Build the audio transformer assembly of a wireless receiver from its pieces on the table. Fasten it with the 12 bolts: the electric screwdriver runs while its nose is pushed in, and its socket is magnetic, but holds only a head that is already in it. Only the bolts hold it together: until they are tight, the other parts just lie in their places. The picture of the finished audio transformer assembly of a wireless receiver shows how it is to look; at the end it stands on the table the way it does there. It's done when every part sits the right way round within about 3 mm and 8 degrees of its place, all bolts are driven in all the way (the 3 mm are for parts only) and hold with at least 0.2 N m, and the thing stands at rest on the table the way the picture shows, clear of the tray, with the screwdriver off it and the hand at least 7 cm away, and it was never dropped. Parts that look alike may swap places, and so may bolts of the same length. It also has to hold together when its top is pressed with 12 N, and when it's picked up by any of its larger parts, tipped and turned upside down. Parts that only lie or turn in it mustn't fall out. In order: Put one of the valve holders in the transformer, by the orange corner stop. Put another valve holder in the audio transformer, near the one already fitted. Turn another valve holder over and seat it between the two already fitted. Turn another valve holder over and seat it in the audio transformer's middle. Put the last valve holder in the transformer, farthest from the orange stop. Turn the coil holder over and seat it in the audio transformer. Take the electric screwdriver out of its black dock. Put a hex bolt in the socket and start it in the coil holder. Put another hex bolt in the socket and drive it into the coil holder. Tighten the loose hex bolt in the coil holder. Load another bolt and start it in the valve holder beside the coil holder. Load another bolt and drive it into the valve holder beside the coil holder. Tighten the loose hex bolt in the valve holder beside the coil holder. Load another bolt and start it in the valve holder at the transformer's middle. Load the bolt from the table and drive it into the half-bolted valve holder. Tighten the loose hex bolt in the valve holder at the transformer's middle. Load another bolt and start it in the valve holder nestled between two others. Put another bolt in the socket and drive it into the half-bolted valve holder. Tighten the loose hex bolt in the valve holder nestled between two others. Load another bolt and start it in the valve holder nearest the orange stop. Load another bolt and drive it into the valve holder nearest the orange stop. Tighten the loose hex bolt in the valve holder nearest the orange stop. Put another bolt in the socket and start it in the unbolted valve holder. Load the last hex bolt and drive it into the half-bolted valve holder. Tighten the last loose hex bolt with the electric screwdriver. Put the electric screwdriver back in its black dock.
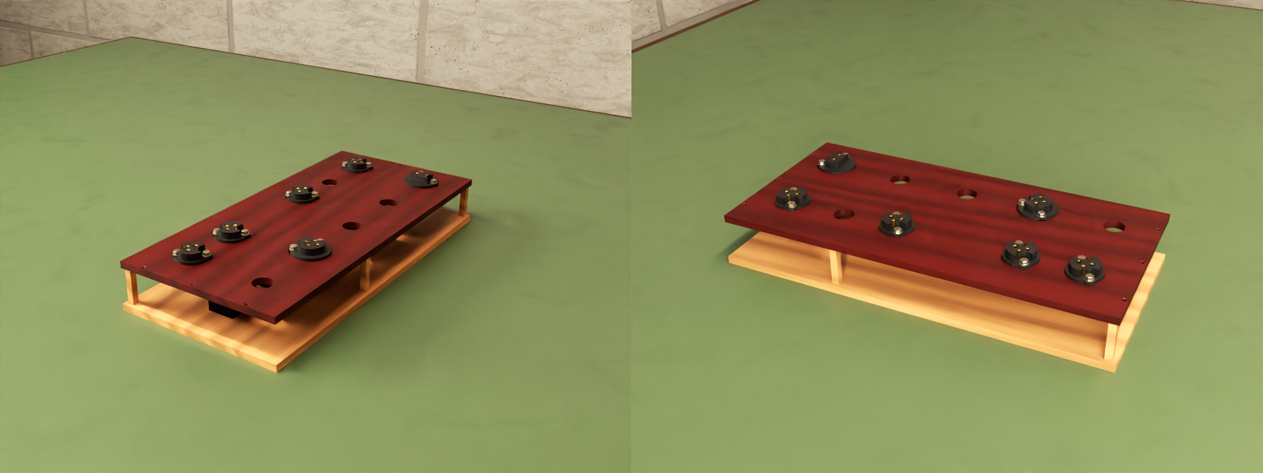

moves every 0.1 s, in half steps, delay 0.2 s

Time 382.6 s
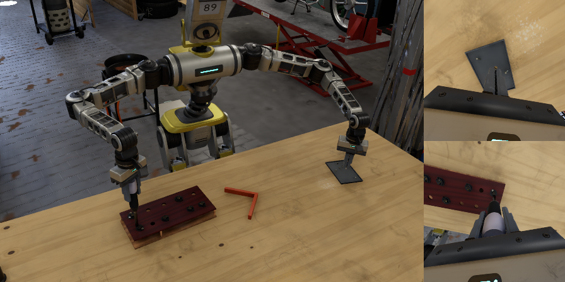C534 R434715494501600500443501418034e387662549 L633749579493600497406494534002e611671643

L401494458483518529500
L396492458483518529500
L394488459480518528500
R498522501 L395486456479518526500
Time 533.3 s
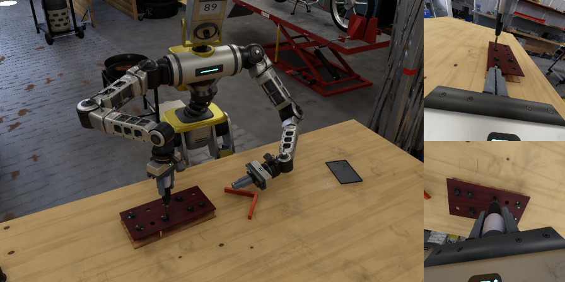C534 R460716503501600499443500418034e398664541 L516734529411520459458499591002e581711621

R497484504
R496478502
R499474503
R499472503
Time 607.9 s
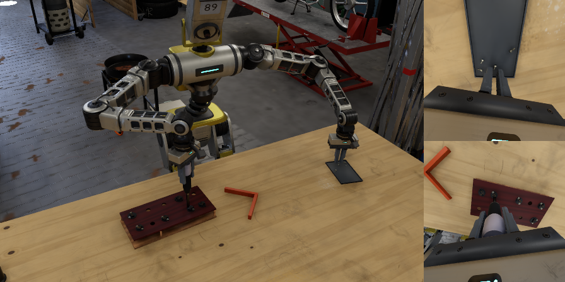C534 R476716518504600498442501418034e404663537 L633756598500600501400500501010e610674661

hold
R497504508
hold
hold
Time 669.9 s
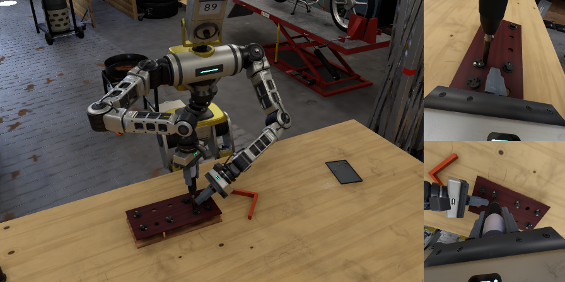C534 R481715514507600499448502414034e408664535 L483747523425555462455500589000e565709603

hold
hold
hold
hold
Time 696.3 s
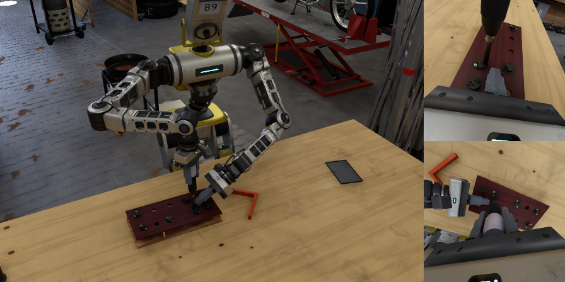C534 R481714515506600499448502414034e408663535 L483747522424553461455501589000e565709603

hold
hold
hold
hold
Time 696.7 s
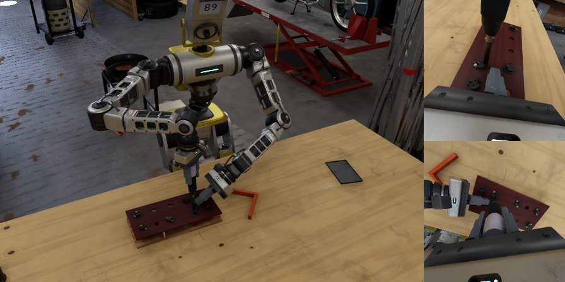C534 R481714515506600499448502414034e408663535 L483747522424553461455501589000e565709603

hold
hold
hold
hold
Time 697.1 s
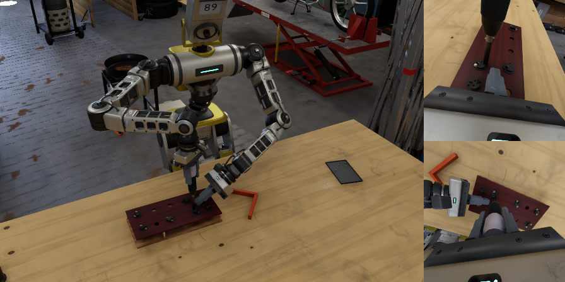C534 R481714515506600499448502414034e408663535 L483747522424553461455501589000e565709603

hold
R500474504
hold
R500476504
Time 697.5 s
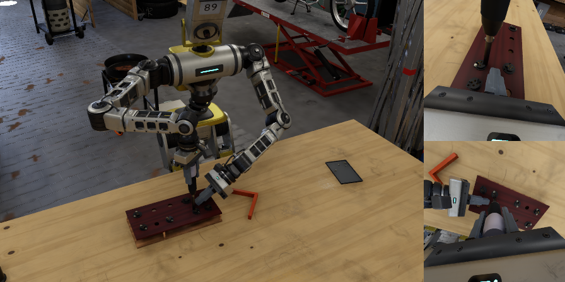C534 R481714515506600499448502414034e408663535 L483747522424553461454501589000e565709603

R500474504
R500476504
R500478504
R502480504
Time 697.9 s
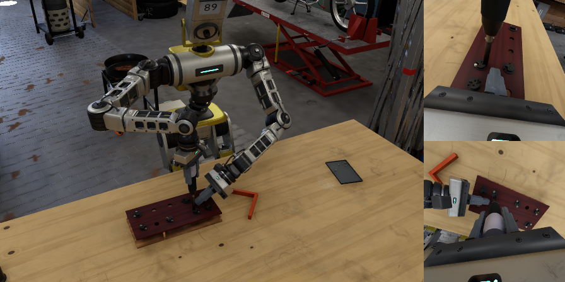C534 R481714515506600498448502414034e408663535 L483747522424553461454501589000e565709603

R502482504
R500484504
R501486506
R501488506
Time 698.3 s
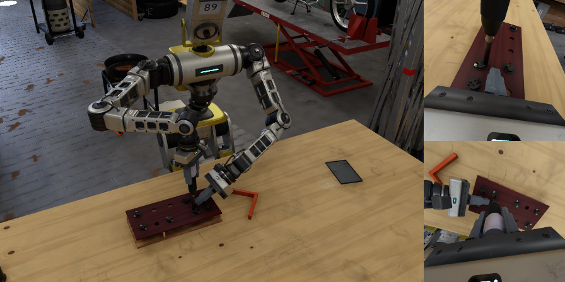C534 R481714514506600499448502414034e408663535 L483747522424553461454501589000e565709603

hold
hold
hold
hold
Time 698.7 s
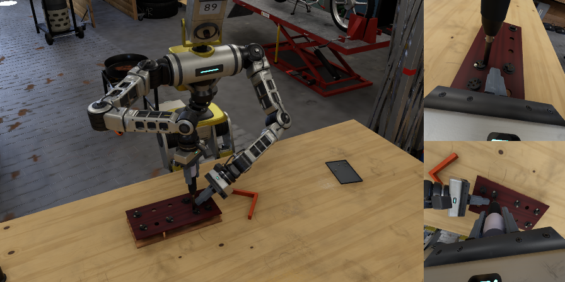C534 R481714515506600499448502414034e408663535 L483747522424553461454501589000e565709603

hold
hold
hold
hold
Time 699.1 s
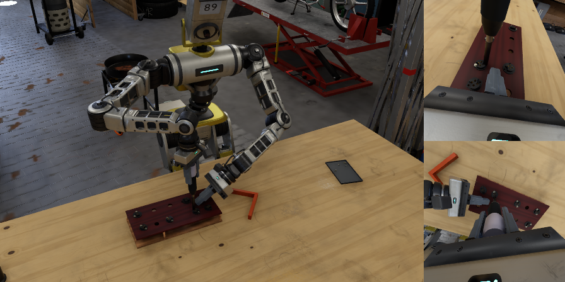C534 R481714515506600498448502414034e408663535 L483747522424553461454501589000e565709603

hold
hold
hold
hold
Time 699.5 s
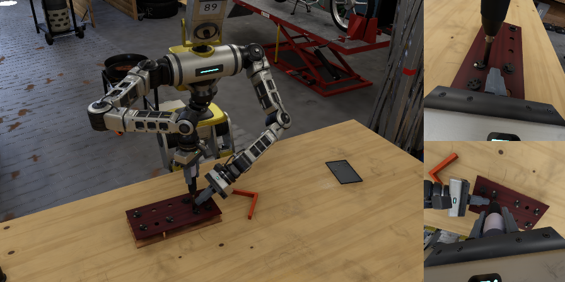C534 R481714515506600499448502414034e408663535 L483747522424553461454501589000e565709603

hold
hold
hold
R500488504500496500500
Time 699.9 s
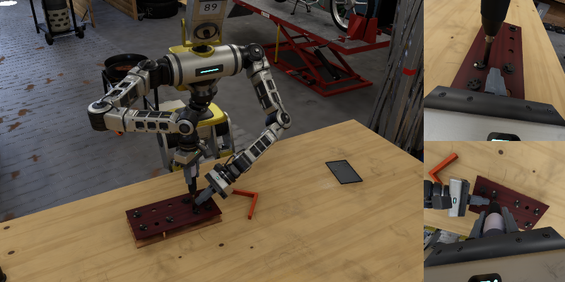C534 R481714515506600498448502414034e408663535 L483747522424553461454501589000e565709603

R500488504500490500500
R500488504500488500500
R500488504500486500500
R500488504500486500500
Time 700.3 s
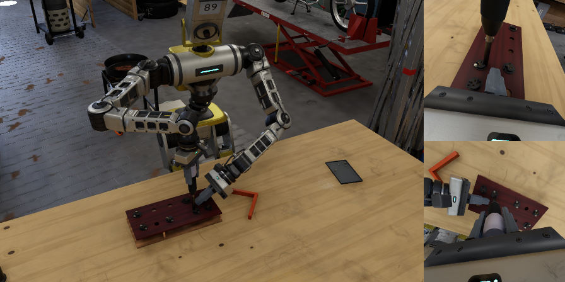C534 R481714515506600499452502412034e408663535 L483747522424553461454501589000e565709603

R499488503500486500500
R499488503500490500500
R498488505500494500500
hold
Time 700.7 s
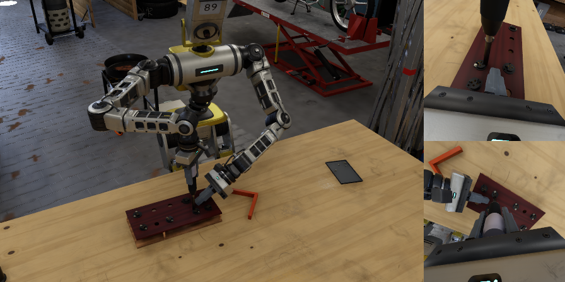C534 R481714514506600500461502408034e408663535 L483747522424553461454501589000e565709603

hold
hold
hold
hold
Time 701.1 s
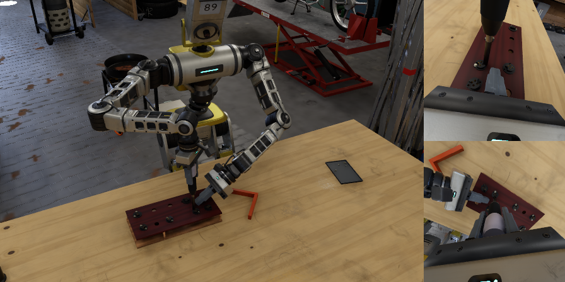C534 R481714514506600499463502407034e408663535 L483747522424553461454501589000e565709603

R500488504
hold
hold
hold
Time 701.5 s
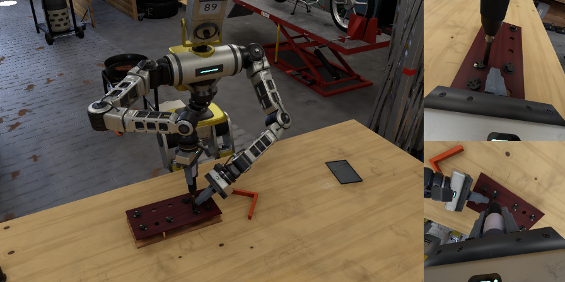C534 R481714514506600500463502407034e408663535 L483747522424553461454501589000e565709603

hold
hold
hold
hold
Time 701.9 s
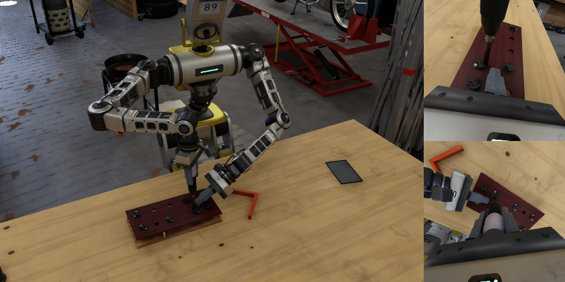C534 R481714514506600500463502407034e408663535 L483747522424553461454501589000e565709603

hold
R498488505500498500500
R498488505500494500500
R500488504500488500500
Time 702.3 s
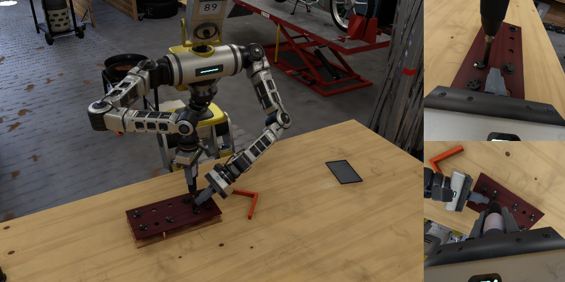C534 R481714514506600500463502407034e408663535 L483747522424553461454501589000e565709603

R500488504500486500500
R500488504500486500500
R500488504500486500500
R498488505500488500500
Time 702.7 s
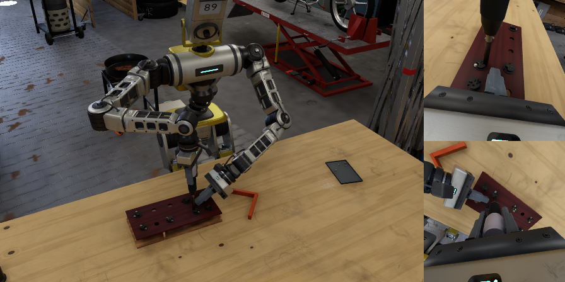C534 R481714514506600500471502404034e408663535 L483747522425553461454501589000e565709603

hold
hold
hold
hold
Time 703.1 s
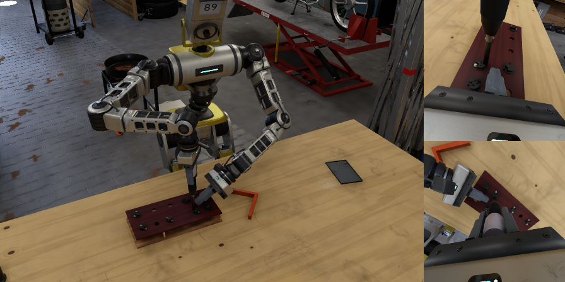C534 R481714515506600500477501403034e408663535 L483747522425553461454501589000e565709603

hold
hold
hold
hold
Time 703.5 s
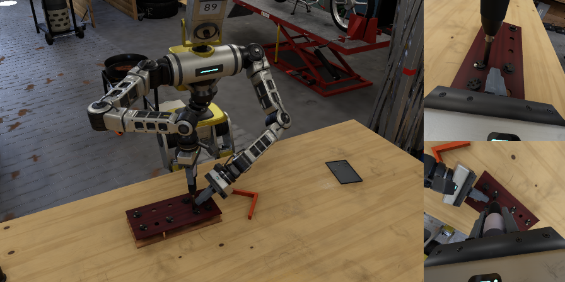C534 R481714515506600500477502403034e408663535 L483747522425553461454501589000e565709603

R500488504
hold
hold
hold
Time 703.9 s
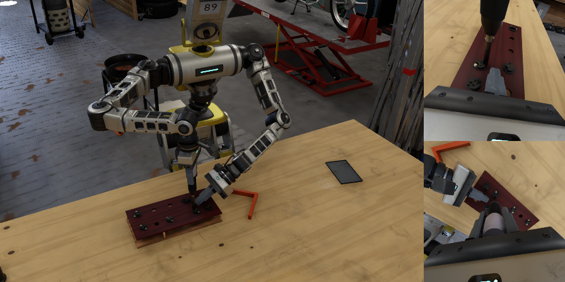C534 R481714515506600500477501403034e408663535 L483747522425553461454501589000e565709603

hold
hold
hold
hold
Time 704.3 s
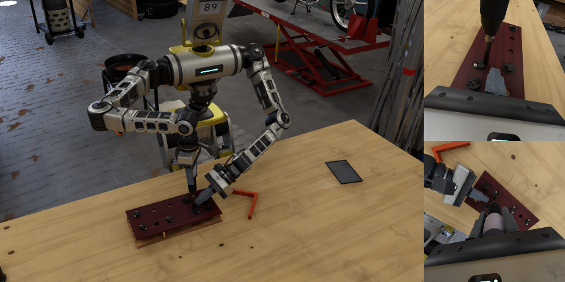C534 R481714515506600500477501403034e408663535 L483747522425553461454501589000e565709603

hold
hold
hold
hold
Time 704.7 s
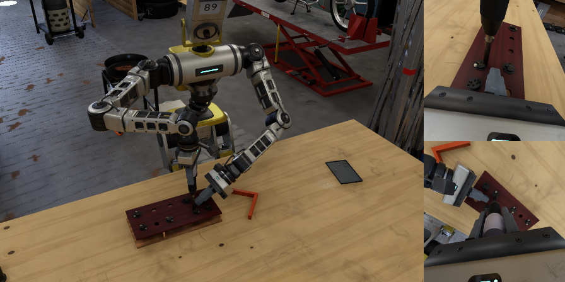C534 R481714514506600500477502403034e408663535 L483747522425553461454501589000e565709603

hold
hold
hold
hold
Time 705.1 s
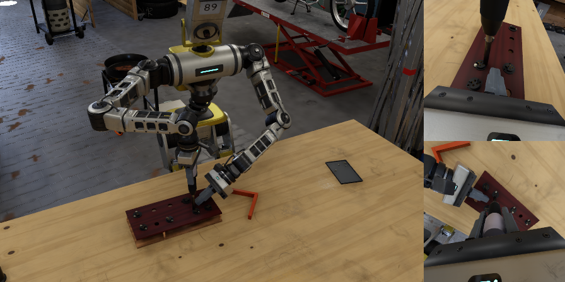C534 R481714515506600500477501403034e408663535 L483747522425553461454501589000e565709603

hold
hold
hold
hold
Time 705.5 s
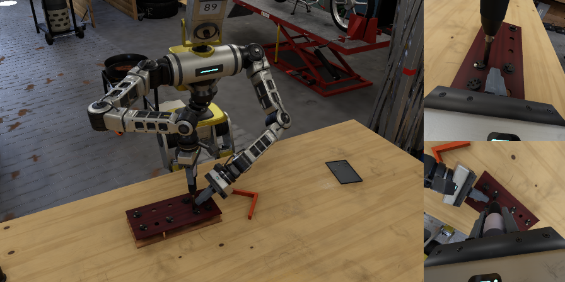C534 R481714515506600500477501403034e408663535 L483747522425553461454501589000e565709603

hold
hold
hold
hold
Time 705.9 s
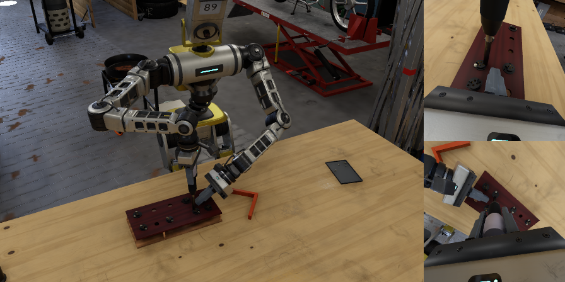C534 R481714515506600500477501403034e408663535 L483747522424553461454501589000e565709603

hold
hold
hold
hold
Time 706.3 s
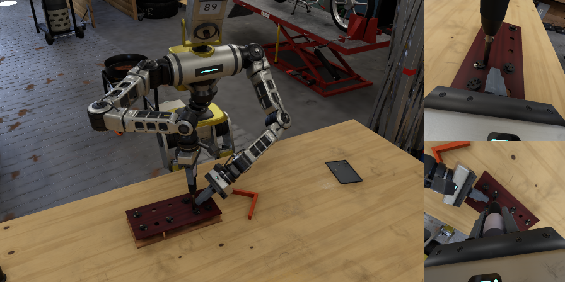C534 R481714515506600500477501403034e408663535 L483747522424553461454501589000e565709603

hold
hold
hold
hold
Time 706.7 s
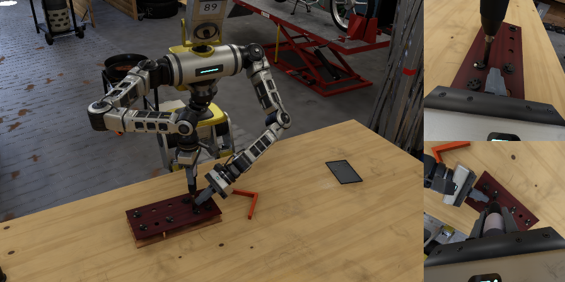C534 R481714515506600500477501403034e408663535 L483747522425553461454501589000e565709603

hold
hold
hold
hold
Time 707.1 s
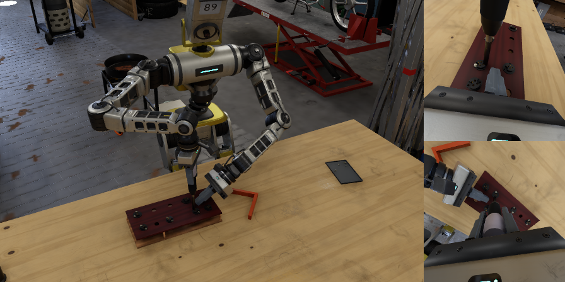C534 R481714515506600500477501403034e408663535 L483747522425553461454501589000e565709603

hold
hold
hold
hold
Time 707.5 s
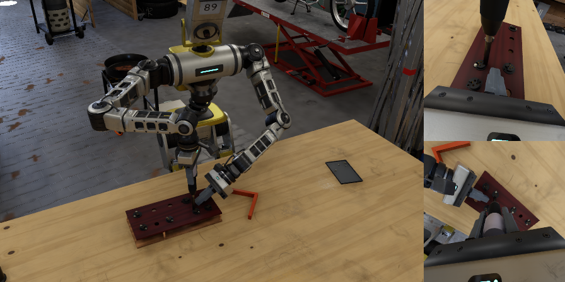C534 R481714515506600500477501403034e408663535 L483747522424553461454501589000e565709603

hold
hold
hold
hold
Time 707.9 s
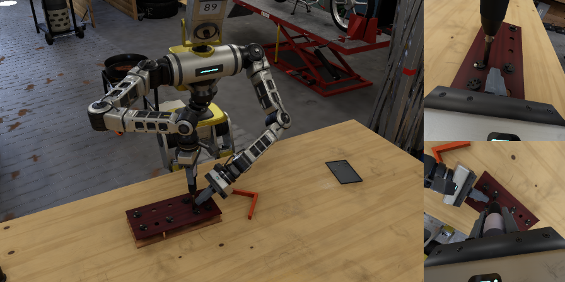C534 R481714515506600500477501403034e408663535 L483747522425553461454501589000e565709603

hold
hold
hold
hold
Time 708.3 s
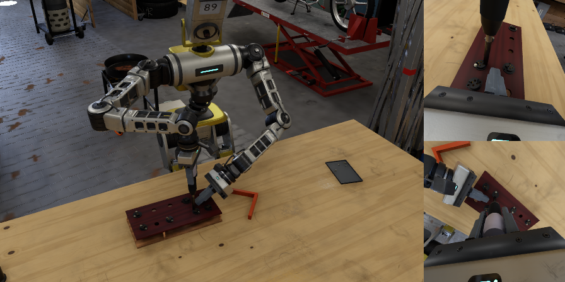C534 R481714515506600500477501403034e408663535 L483747522425553461454501589000e565709603

hold
hold
hold
hold
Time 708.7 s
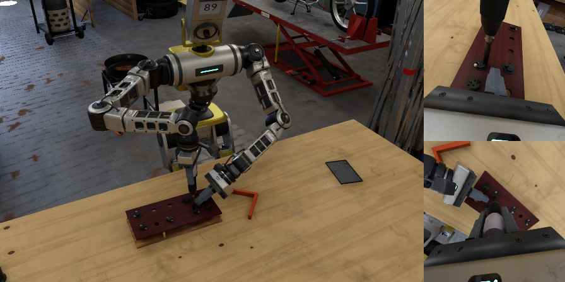C534 R481714515506600500477501403034e408663535 L483747522424553461454501589000e565709603

hold
hold
hold
R498488505501504502500
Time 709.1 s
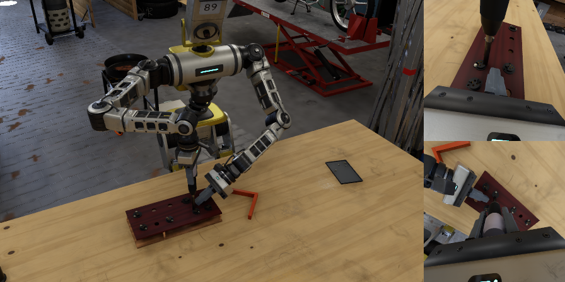C534 R481714515506600500477501403034e408663535 L483747522425553461454501589000e565709603

R498488505501512502500
R497488504501518502500
R497488504501520502500
R497488504501520502500
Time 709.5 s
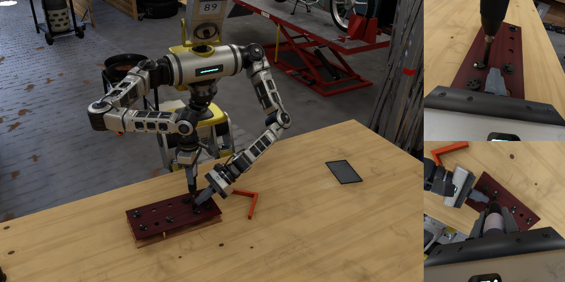C534 R481714515506600500472501404034e408663535 L483747522424553461454501589000e565709603

R497488504501518502500
R499488503501518502500
R499488503501520502500
R497488504500520500500
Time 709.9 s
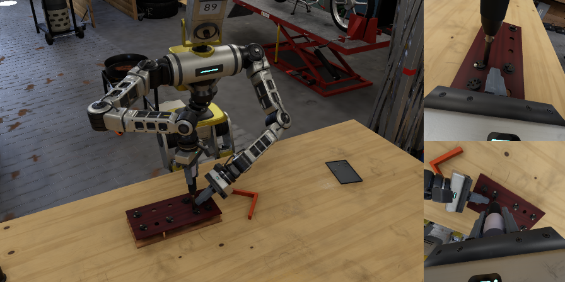C534 R481714514506600499459502409034e408663535 L483747522425553461454501589000e565709603

R497488504498518501500
R497488504499518503500
R497488504501520502500
R497488504500516500500
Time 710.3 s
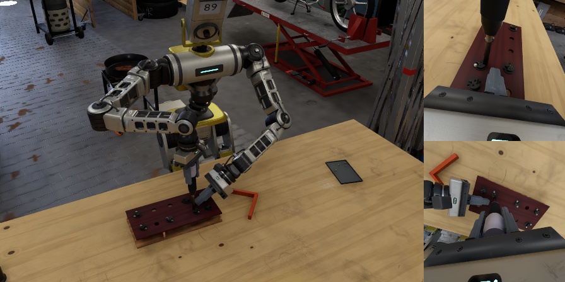C534 R481714514506600499447502415034e408664535 L483747522425553461454501589000e565709603

hold
R500486504499472503500
R501486506499426503500
R501484506498426501500
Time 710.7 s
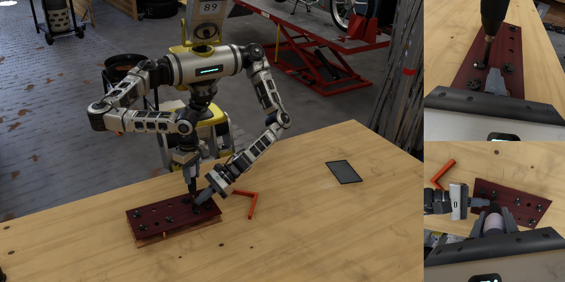C534 R481714514506600499442502419033e408664535 L483747522424553461454501589000e565709603

R498484505500462500500
hold
hold
hold
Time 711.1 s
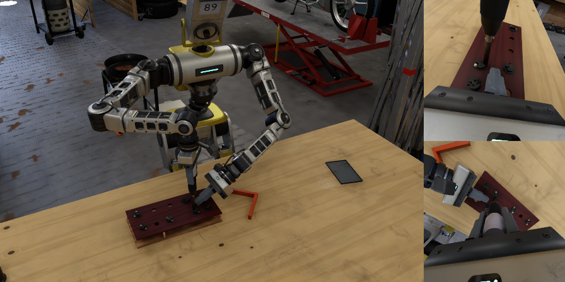C534 R481714515507600500478501403034e408664535 L483747522425553461454501589000e565709603

hold
hold
hold
hold
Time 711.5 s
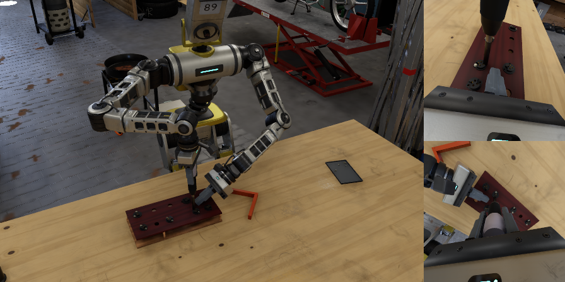C534 R481714515507600500478501403034e408664535 L483747522425553461454501589000e565709603

hold
hold
hold
hold
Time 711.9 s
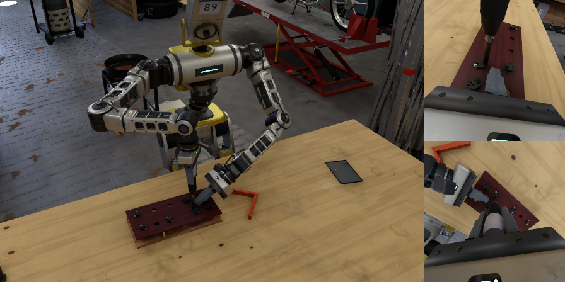C534 R481714515507600500478501403034e408664535 L483747522424553461454501589000e565709603

hold
hold
hold
hold
